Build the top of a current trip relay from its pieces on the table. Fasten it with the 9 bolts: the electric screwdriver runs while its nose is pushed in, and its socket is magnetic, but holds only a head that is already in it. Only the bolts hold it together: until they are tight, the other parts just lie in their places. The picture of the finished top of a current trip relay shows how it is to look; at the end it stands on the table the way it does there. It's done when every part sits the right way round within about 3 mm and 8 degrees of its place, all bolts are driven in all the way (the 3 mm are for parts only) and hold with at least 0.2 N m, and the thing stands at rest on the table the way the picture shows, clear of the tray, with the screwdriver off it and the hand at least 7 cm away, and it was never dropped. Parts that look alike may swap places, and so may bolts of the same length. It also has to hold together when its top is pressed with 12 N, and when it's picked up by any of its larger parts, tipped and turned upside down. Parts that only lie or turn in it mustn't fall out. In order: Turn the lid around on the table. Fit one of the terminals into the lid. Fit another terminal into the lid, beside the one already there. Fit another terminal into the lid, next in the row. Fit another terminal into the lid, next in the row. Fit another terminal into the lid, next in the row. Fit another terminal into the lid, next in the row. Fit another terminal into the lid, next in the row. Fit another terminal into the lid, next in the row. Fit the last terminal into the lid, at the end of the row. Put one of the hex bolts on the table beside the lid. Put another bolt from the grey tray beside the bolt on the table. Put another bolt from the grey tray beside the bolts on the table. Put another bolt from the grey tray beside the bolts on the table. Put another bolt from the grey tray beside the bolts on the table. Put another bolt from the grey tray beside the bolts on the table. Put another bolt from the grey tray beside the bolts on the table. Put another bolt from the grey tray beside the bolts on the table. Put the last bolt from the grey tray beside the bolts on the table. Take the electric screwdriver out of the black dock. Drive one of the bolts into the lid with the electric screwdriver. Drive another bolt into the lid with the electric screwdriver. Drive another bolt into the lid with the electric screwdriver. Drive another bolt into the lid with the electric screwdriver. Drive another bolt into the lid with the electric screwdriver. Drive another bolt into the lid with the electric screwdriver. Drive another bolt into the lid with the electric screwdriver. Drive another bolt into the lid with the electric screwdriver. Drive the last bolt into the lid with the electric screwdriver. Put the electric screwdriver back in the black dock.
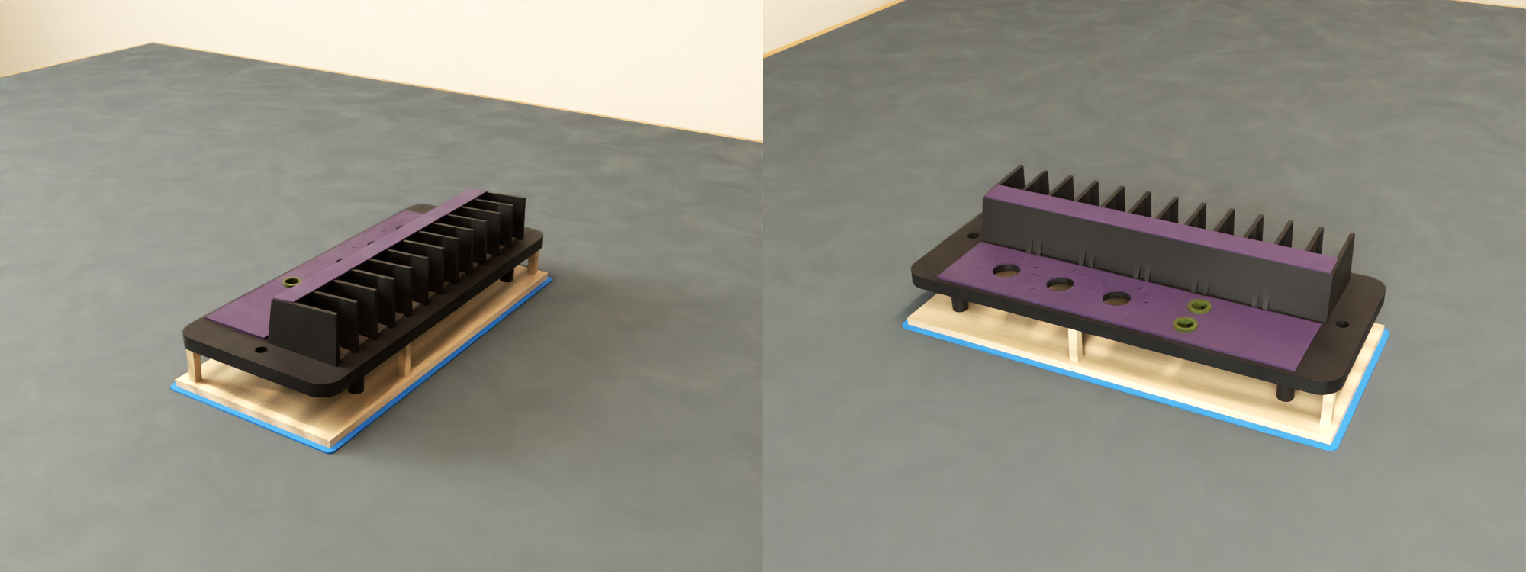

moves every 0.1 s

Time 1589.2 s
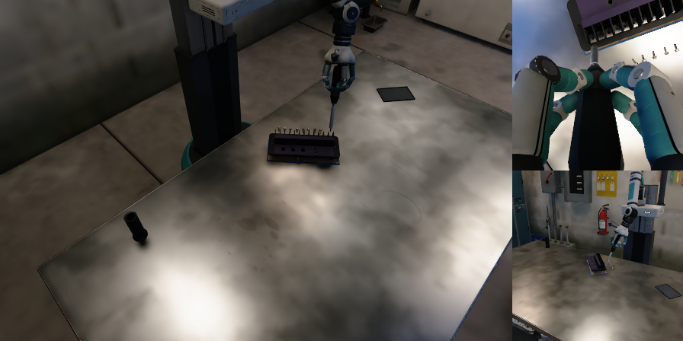C549 R571687511494591459478539589026t500479643i517494644m511517643r485518644l478493643e524546565

Rt497525483
Rt497525483
Rt497525483
Rt497525483
Rt497525483
Rt497525483m487477483
Rt497525483
Rt497525483
Rt497525483
Rt497525483
Rt497525483
Rt497525483
Rt497525483
Rt497525483
Rt497525483
Rt497525483
Rt497525483
Rt497525483
Rt497525483
Rt497525483
Rt497525483
Rt497525483
Rt497525483
Rt497525483
Rt497525483
Rt497525483
Rt497525483
Rt497525483
Rt497525483
Rt497525483
Rt497525483
Rt497525483
Rt497525483
Rt497525483r518463466
Rt497525483
Rt497525483
Rt497525483r518463467
Rt497525483
Rt497525483
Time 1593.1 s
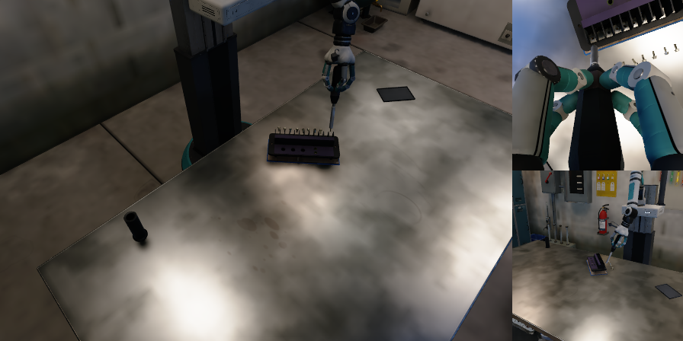C549 R571687511494591459478539589026t500479643i517494644m511517643r485518644l478493643e524546565

Rt497525483
Rt497525483r518463466
Rt497525483
Rt497525483
Rt497525483r518463467
Rt497525483
Rt497525483
Rt497525483r518463466
Rt497525483
Rt497525483
Rt497525483
Rt497525483
Rt497525483
Rt497525483
Rt497525483
Rt497525483
Rt497525483
Rt497525483
Rt497525483
Rt497525483
Rt497525483
Rt497525483
Rt497525483
R498499500t497525483r518463467
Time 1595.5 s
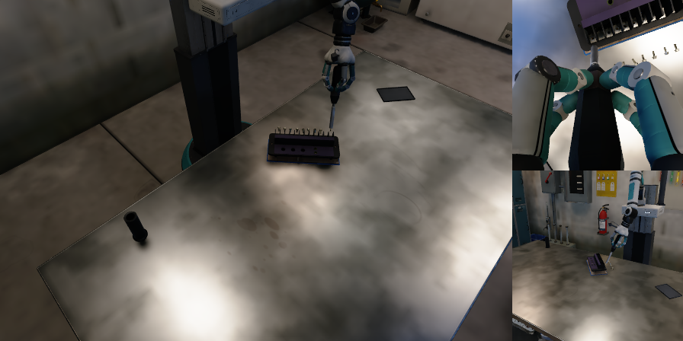C549 R571687511494591459478539589026t500479643i517494644m511517643r485518644l478493643e524546565

R498502498t497525483
R498505495500501499500t497525483
R498506491t497525483r518463466
R497506490t497525483
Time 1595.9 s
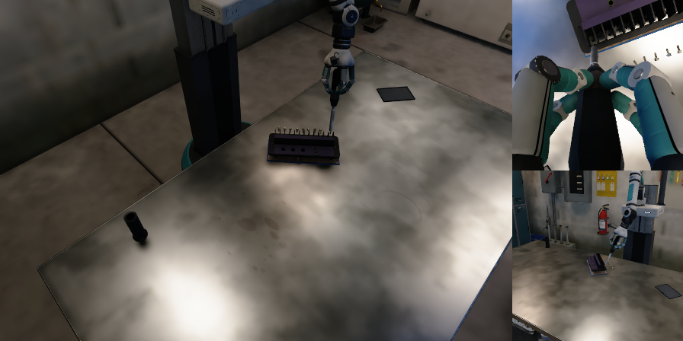C549 R571690509494591459479539590026t500479643i517494644m511517643r485518644l478493643e525548563

R497504491t497525483
R497502492t497525483
R498501495t497525483r518463467
R498502498t497525483
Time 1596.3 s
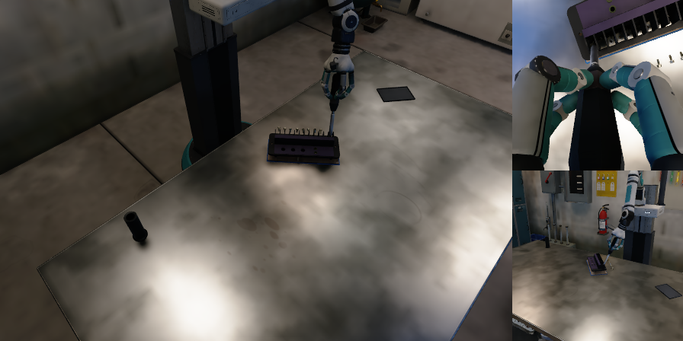C549 R571692505494591459479539590026t500479643i517494644m511517643r485518644l478493643e525550561

R499502501t497525483
R499502502t497525483r518463466
R500500503t497525483
R499499503t497524484
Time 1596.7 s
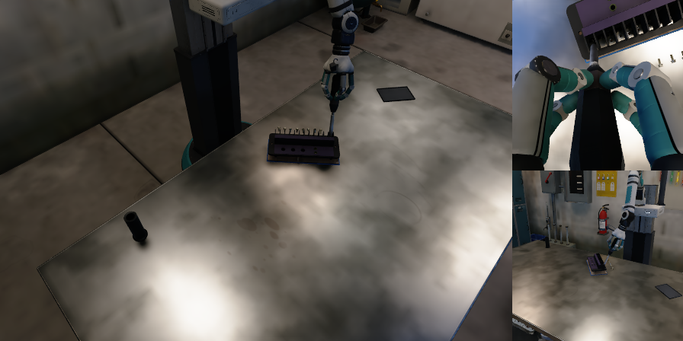C549 R571693506494591459479539590026t500479643i517494644m511517643r485518644l478493643e526551561

Rt497525483r518463467
R499497499503500500500t497525483
R498494490508501499500t497525483r518463466
R497492480513501498500t497525483
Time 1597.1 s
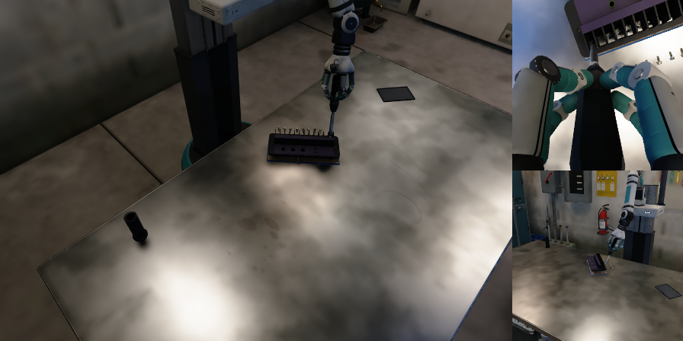C549 R571693505494593464480535592026t500479643i517494644m511517643r485518644l478493643e525551559

R495492475515500498500t497525483r518463467l539513467
R495493476515499498500t497525483
R496494479513500498500t497525483
R497495482511500499500t497525483i476510482
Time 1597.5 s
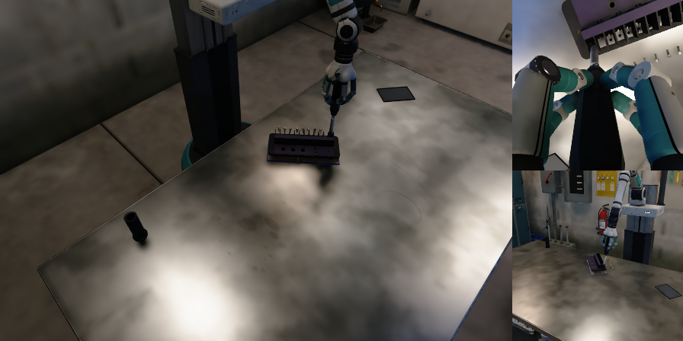C549 R570691496496599484480515597026t500479643i517494644m511517643r485518644l478493643e520553551

R497496483510500499500t497525483
R497497483509500498500t497525483
R497498486507500498500t497525483
R497498490505500499500t497525483
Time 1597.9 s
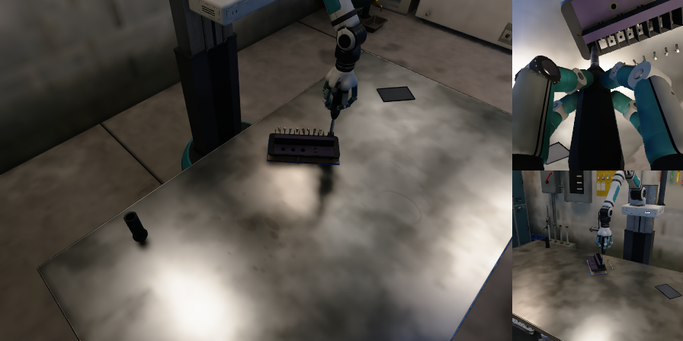C549 R569690490498600496481503598026t500479643i517494644m511517643r485518644l478493643e519557544

Rt497525483
R499498500501500500500t497525483l539512467
R500498503t497525483
R499498503t497525483i477511482r518463466
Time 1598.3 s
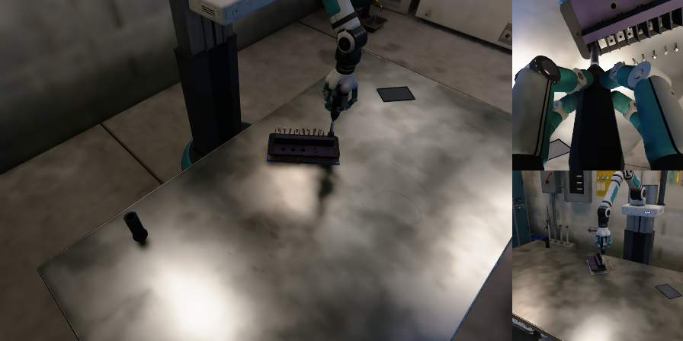C549 R569690488498600500481499598026t500479643i517494644m511517643r485518644l478493643e519558543

R499498502t497525483
Rt497524483
Rt497524484
Rt497525483
Rt497525483
Rt497525483
R499499500t497524483
R499502500t497524483
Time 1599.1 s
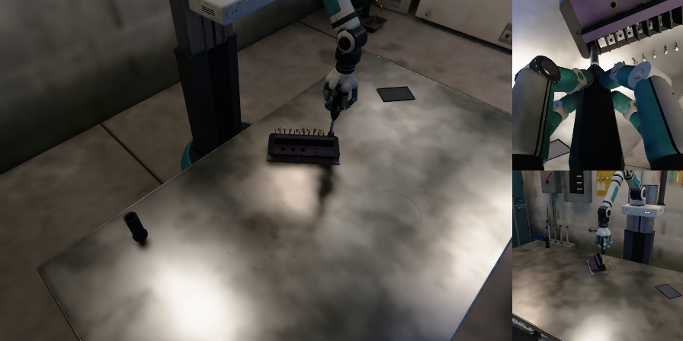C549 R569690489498600500481500598026t500479643i517494644m511517643r485518644l478493643e519558543

R498504500t497525483
R498505501t497525483
R498506501t497524484r518463467l539513468
R498506502t497524484
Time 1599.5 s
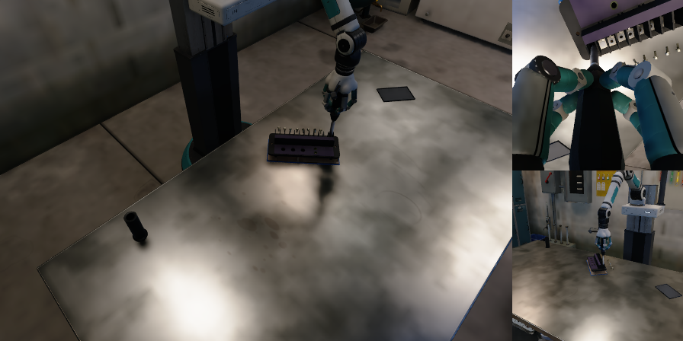C549 R569692489498600500481500598026t500479643i517494643m511517643r485518644l478493643e519559543

R498505502t497524483
R497505502t497525484l538512469
R497506501t497525484
Rt497524484r517463468
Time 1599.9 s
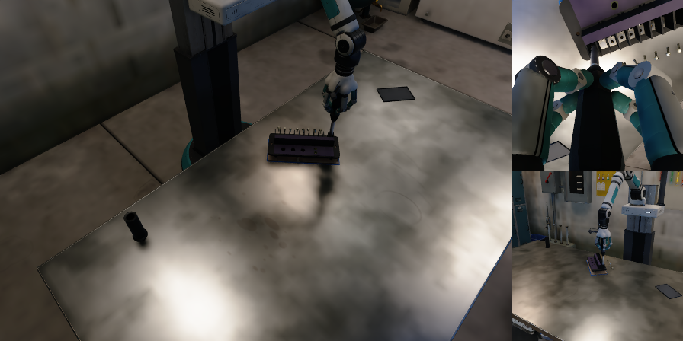C549 R569693489498600499480500598026t500479643i517494643m511517643r485518644l478493643e519559542

R498507502t497523485
Rt497524484
Rt497524484
Rt497524484
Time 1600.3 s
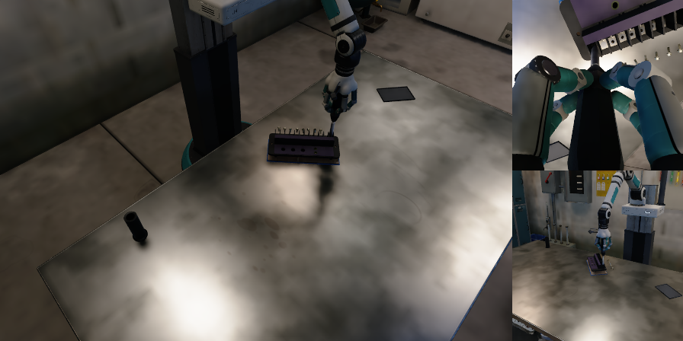C549 R569693489498600499481500598026t500479643i517494643m511517643r485518644l478493643e519560542

R497507502t497524484i477511483
Rt497524484
Rt497524484
Rt497524484
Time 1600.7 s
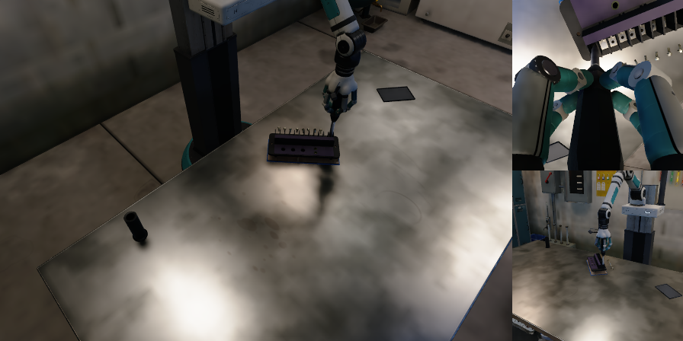C549 R569693489498600499480500598026t500479643i517494643m511517643r485518644l478493643e519560542

Rt497524484
Rt497524484
R497506502t497524484
Rt497524484r518463468
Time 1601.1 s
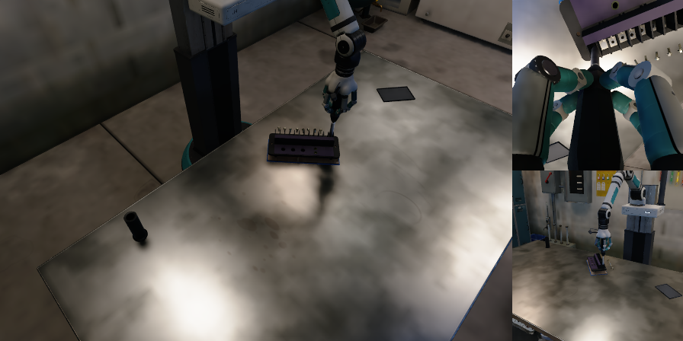C549 R569693489498600499480500598026t500479643i517494643m511517643r485518644l478493643e519560542

R497507502t497524484
Rt497524484
R497506502t497524484
Rt497524484
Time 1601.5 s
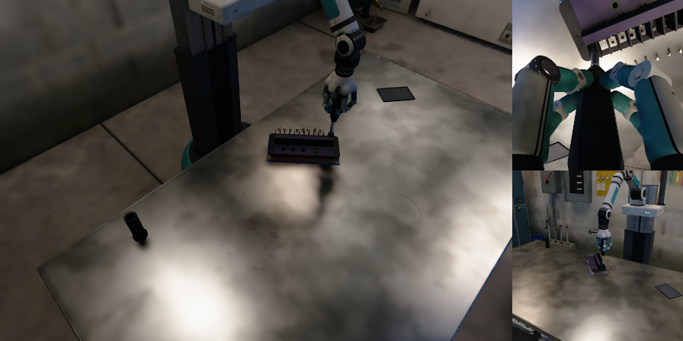C549 R569693489498600499480500598026t500479643i517494643m511517643r485518644l478493643e519560542

R497506502t497524484
Rt497524484
R497506502t497524484
Rt497524484
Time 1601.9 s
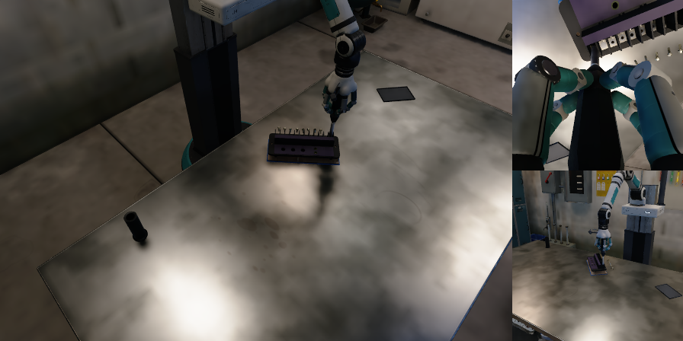C549 R569694489498600499480500598026t500479643i517494643m511517643r485518644l478493643e520560542

R497506502t497524484
Rt497524484
R497506502t497524484
Rt497525483m487477483r517463468l540512467
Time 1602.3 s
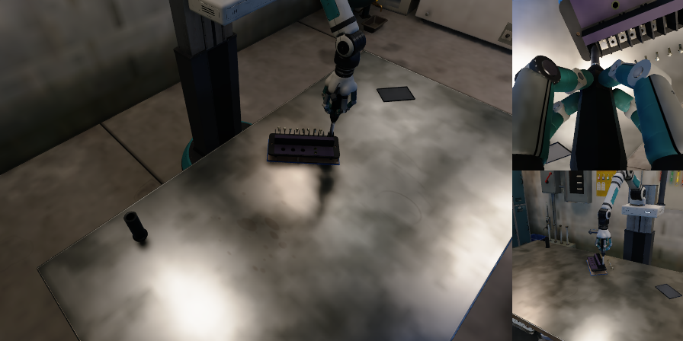C549 R570694489498600499480500598026t500479643i517490644m515514643r491520644l479496643e520560542

Rt497525483i477517482m482481483l541506465
R496506501t497525483i476520482m479483483r508459468l541502465
Rt497524484l536503473
Rt497524484
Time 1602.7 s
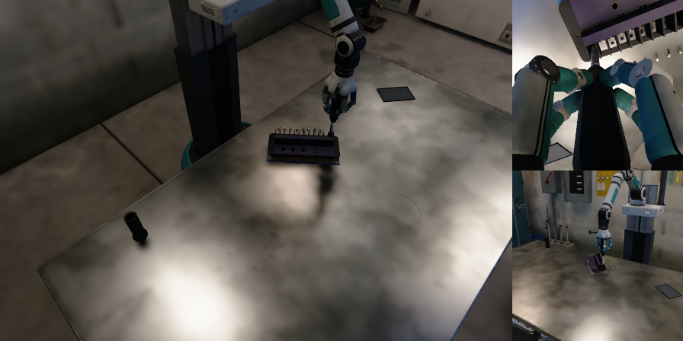C549 R569694489498600499480500598026t500478643i519492644m513515643r489518643l479494643e520560542

Rt497524484l536507472
Rt497525483i477515482l537509471
Rt497524485i479513484m488480485r515464470l536510472
R498502501t497523486i481512486m490481487r515465472l535510474
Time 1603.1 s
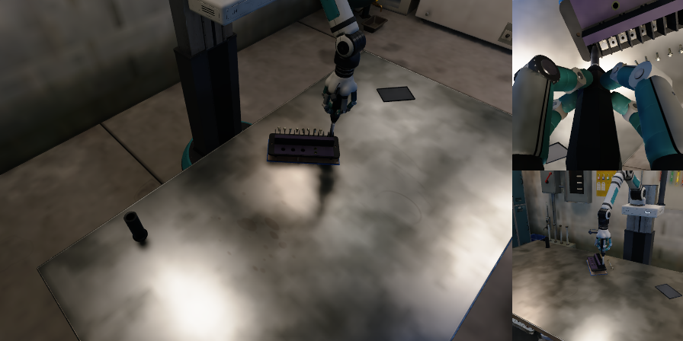C549 R569694489499600499480500598026t500478643i517494643m509517643r484516644l478491644e520560542

R499499500500500500500t498518489i484508490m492485490r514471478l529508481
R500495500500500499500t499507497i494504497m497494497r505488494l512503495
R500493500500500499500t500500499i500501500m499500500r500499500l501500500
R500494500t500500499i501501500m500501500r499500500l501500500
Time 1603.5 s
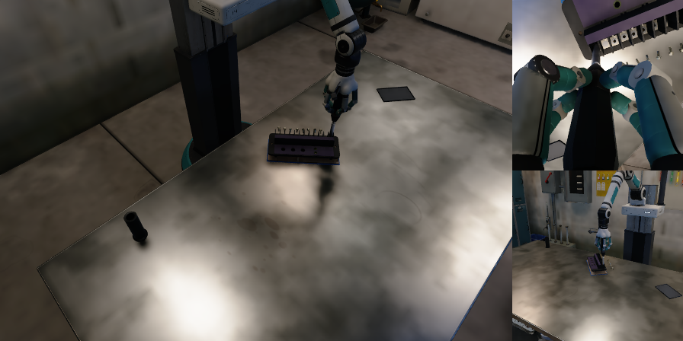C549 R570692489499600500481500598029t500477644i518493644m510517643r484518645l476491645e519559543

Rt500500499l501500499
Rr501499499
Rr501498499
Rt500504499i490503495m497491497r509492495l511505495
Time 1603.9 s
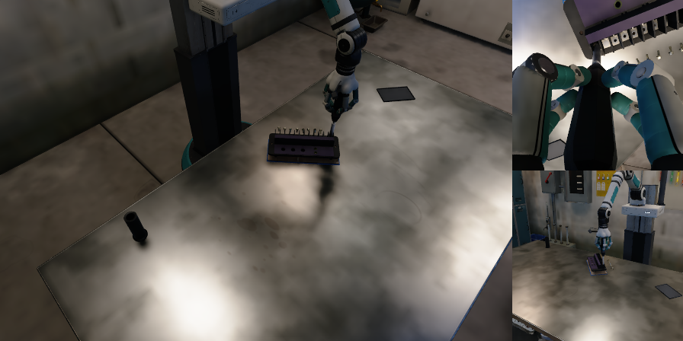C549 R570692488500600499480501598032t500476644i519494644m510519644r483519645l475490645e519559543

Rt500516493i475508484m488478486r519479484l526511485
Rt500526484i464512470m480469472r525469470l538514471
Rr523470471
hold
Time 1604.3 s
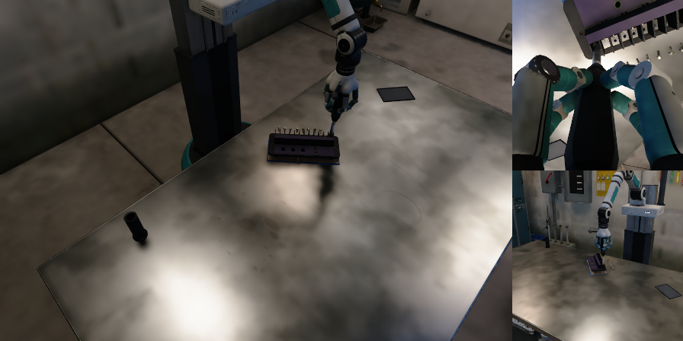C549 R570692488499600499481501598026t500478643i517494644m510517643r487518644l478492644e519559543

Rr521469472l536512473
R498497500
R498496500
R499495501i466513471r521469472
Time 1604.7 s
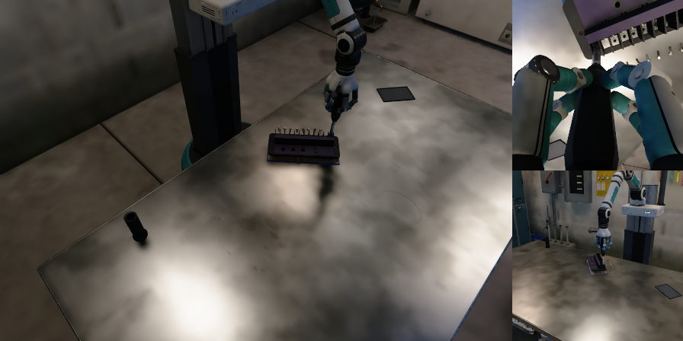C549 R570692488500600499480500598026t500478643i517494644m510517643r486518644l477492644e519559543

R500493501
R499492501r520469472l536512472
R499491500
R499493500m481471473
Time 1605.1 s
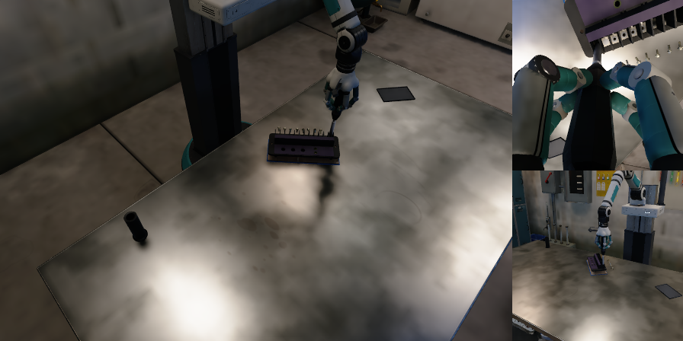C549 R570689489500600499480501598026t500478643i517494643m509517643r485517644l477491644e518557544

R499495500
Ri467512472
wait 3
Rt500524484r521469472
Rm483471473
hold
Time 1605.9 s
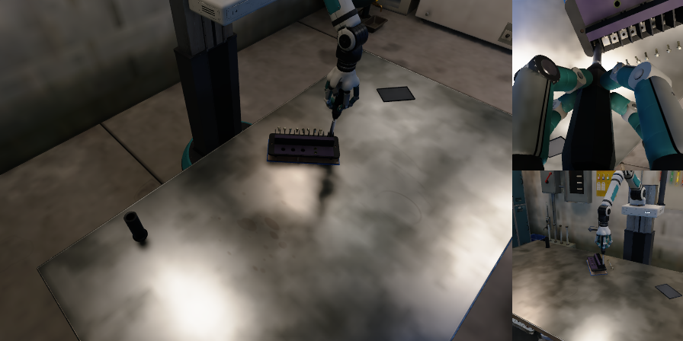C549 R570689489500600499480501598026t500478643i517495643m508517643r485517644l477491644e518557544

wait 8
Rl536514472
Rr520469472
hold
hold
hold
Rm483470474
Rr520468472
hold
Rt500524483
hold
hold
Ri467511473m484470474
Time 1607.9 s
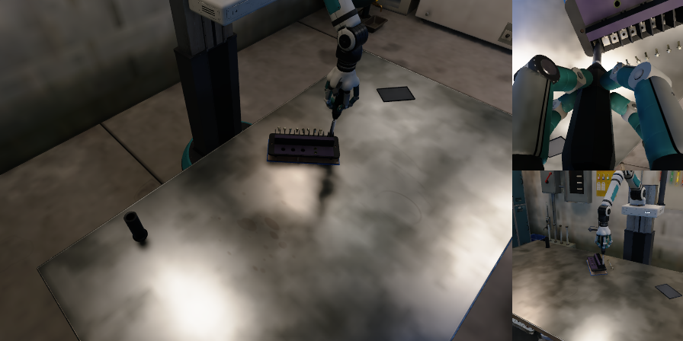C549 R570689489500600499480501598026t500478643i517495643m508517643r484517644l477491644e518557544

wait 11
Rr519468472
hold
hold
hold
hold
R498497502
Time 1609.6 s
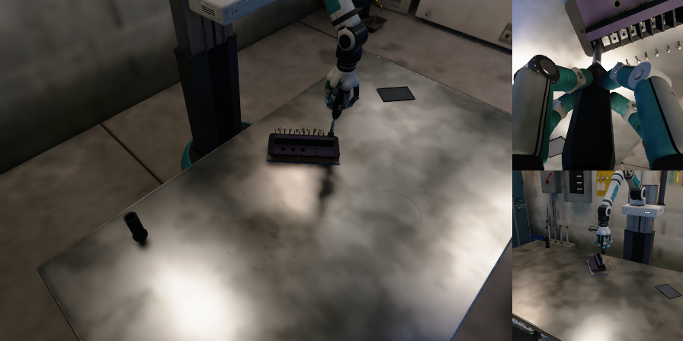C549 R570689489500600499480501598026t500478643i517494643m508517643r484517644l477491644e518557544

R499496505499499500500
R502495511497498501500
R506495519494496504500
R511499533487491509500i468512473
